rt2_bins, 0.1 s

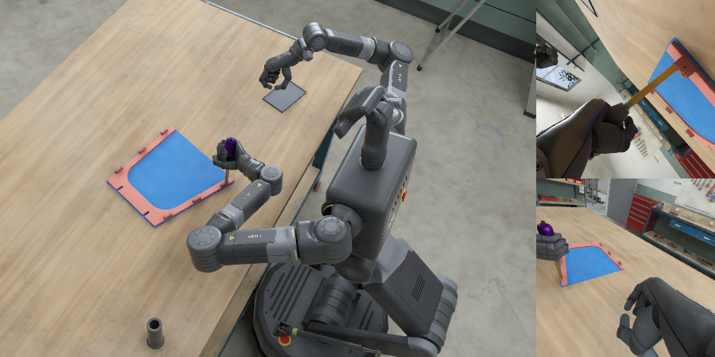R 448 -277 193, -12 33 -94, 94 35 0, 0, tips 18 36 107, 18 58 108, 6 43 74, -10 40 66, -22 39 59. L 508 43 153, 92 38 -9, -36 92 14, 0, tips 36 -63 103, 20 -35 71, 5 -34 71, -9 -30 66, -22 -29 65. Base. Camera 1 1078 1631, 17 -57 -80, -89 -43 12

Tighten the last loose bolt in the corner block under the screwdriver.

0 128 128 128 128 128 128 255 128 128 128 128 128 128 128 128 128 128 128 128 128 128 128 128 128 131 128 129 128 255 128 128 128 128 128 128 128 128 128 128 128 128 128 128 128 128 128 128
